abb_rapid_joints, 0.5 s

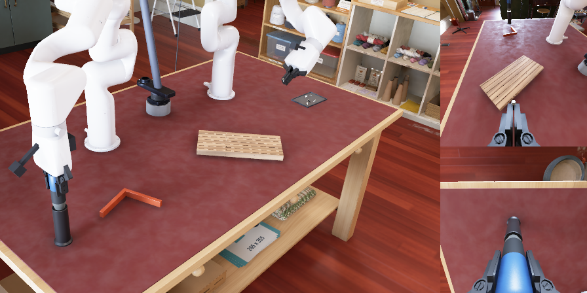R joints -7 17 -47 107 15 61 31, 405 -726 191, 1 1 -100, -100 0 -1, 35. L joints 5 -4 -19 132 49 80 -131, 442 245 229, -7 -80 -59, -100 8 0, 2. Camera 1329 -1255 915, -53 68 -51, 76 65 8
T_ROB_R: MoveAbsJ [-6.6,17.4,-46.8,107.4,14.8,61.5,30.7], vmax, fine, tool0;
T_ROB_R: g_MoveTo 35.1;
T_ROB_L: MoveAbsJ [4.9,-4.2,-19.1,131.9,49.5,80.3,-130.5], vmax, fine, tool0;
T_ROB_L: g_MoveTo 1.9;

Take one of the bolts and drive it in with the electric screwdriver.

T_ROB_R: MoveAbsJ [-6.0,13.9,-48.0,97.9,10.8,73.2,33.8], vmax, fine, tool0;
T_ROB_R: g_MoveTo 0.8;
T_ROB_L: g_MoveTo 0.0;
